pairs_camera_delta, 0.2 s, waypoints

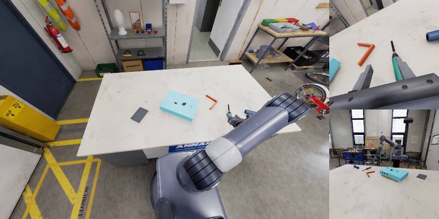R 544 47 886, 13 -45 89, 98 18 -5, 58. Base. Head -6 54. Camera 843, 0 -59 -81

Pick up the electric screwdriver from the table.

position x=+19 y=+21 z=+19 rotation rx=-0.1 ry=+0.7 rz=+0.2 | base forward=+0 left=+0 turn_left=+0.0 | head pan=-0.4 tilt=-0.2
